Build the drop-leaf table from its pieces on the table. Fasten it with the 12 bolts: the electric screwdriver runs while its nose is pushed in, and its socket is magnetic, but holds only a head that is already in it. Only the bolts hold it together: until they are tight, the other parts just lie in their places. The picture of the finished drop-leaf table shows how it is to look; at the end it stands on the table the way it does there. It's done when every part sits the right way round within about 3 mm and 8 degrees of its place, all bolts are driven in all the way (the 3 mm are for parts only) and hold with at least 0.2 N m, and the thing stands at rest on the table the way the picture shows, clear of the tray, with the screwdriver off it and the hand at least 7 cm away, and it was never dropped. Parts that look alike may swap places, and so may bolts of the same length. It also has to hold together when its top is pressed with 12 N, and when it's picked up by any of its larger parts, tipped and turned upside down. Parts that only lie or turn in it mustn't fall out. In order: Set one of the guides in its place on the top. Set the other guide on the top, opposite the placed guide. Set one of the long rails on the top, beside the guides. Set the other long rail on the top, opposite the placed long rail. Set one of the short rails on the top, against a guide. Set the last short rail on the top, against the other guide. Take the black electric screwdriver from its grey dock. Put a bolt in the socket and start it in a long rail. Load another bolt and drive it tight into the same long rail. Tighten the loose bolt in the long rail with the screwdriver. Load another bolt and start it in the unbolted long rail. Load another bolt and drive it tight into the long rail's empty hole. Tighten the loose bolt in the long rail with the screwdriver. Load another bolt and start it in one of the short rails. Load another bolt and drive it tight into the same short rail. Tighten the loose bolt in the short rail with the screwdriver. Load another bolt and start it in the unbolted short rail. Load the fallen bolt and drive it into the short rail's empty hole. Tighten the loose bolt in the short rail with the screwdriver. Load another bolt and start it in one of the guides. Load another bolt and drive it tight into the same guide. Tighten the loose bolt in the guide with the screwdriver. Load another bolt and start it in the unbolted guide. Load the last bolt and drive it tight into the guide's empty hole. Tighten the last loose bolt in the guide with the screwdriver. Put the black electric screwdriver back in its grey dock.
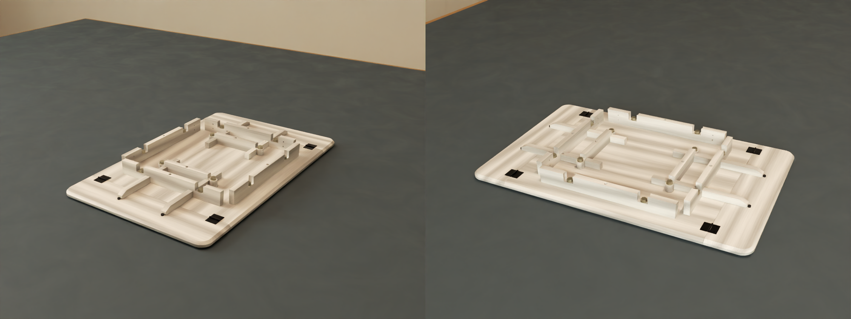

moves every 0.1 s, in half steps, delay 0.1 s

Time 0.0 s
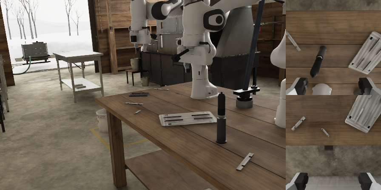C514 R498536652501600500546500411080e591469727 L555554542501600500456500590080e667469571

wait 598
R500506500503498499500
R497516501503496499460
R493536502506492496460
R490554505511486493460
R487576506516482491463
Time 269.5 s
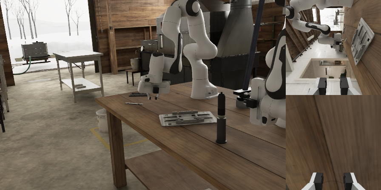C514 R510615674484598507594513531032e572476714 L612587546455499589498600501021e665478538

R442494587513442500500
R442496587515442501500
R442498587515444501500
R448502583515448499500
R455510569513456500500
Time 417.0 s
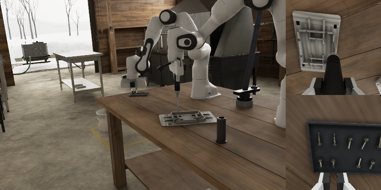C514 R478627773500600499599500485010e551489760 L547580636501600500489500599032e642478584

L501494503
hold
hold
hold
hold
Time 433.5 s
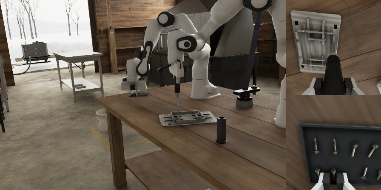C514 R477632774500600500599500485010e548492761 L547582636501600500489500599032e641479584

L500500500
L503498499
hold
L500500500
hold
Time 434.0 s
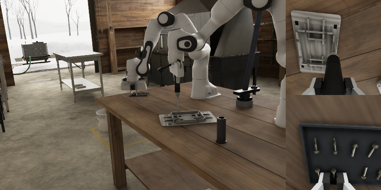C514 R477632774500600500599500485010e548492761 L547582636500600500489500599032e641479584

hold
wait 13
R500500500500500500490
hold
L500504500
L500506500
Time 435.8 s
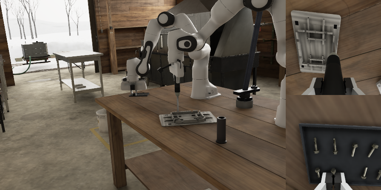C514 R477632774500600500599500485002e548492761 L547582636501600500489500599032e641479584

L500508500
hold
L500508500
hold
hold
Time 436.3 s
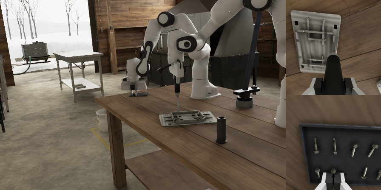C514 R477632774500600500599500485002e548492761 L546582636501600500489500599032e641479584

hold
hold
L502502501
L502498501
L500498500
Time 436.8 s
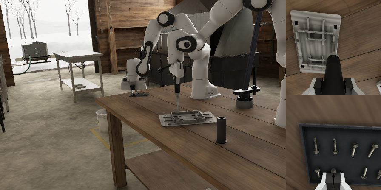C514 R477632774500600500599500485002e548492761 L547582636501600500489500599032e641479584

hold
L500498500
hold
hold
hold
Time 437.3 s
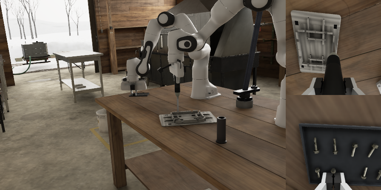C514 R477632774500600500599500485002e548492761 L547582636501600500489500599032e641479584

hold
hold
hold
hold
hold
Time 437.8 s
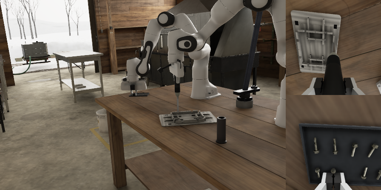C514 R477632774500600500599500485002e548492761 L547582636501600500489500599032e641479584

hold
hold
hold
hold
hold
hold
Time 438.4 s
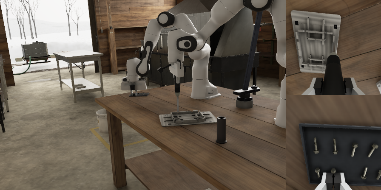C514 R477632774500600500599500485002e548492761 L547582636501600500489500599032e641479584

hold
hold
hold
hold
hold
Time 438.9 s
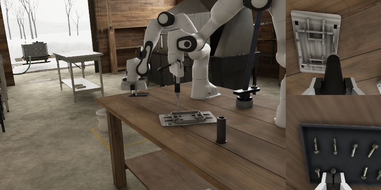C514 R477632774500600500599500485002e548492761 L547582636501600500489500599032e641479584

hold
hold
hold
hold
hold
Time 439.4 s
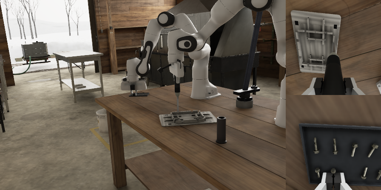C514 R477632774500600500599500485002e548492761 L547582636501600500489500599032e641479584

hold
hold
hold
hold
hold
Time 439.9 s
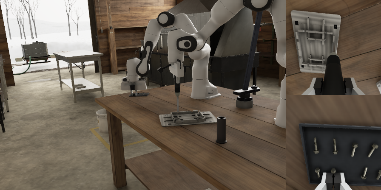C514 R477632774500600500599500485002e548492761 L547582636501600500489500599032e641479584

hold
hold
L500500500
L500502500
L500504500
